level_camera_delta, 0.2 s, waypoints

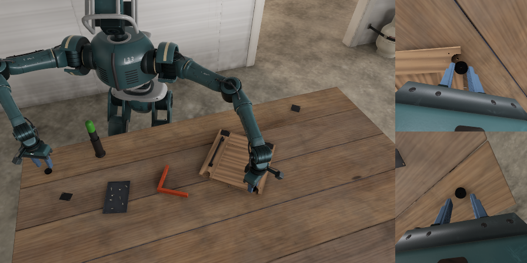R -663 1037 766, 0 100 1, -99 -1 12, 42. L 231 1036 657, 0 100 0, -63 0 -77, 30. Base. Camera 1847, 0 73 68, 100 0 0

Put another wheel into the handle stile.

R500500500 L500500499500500500496 B500500500
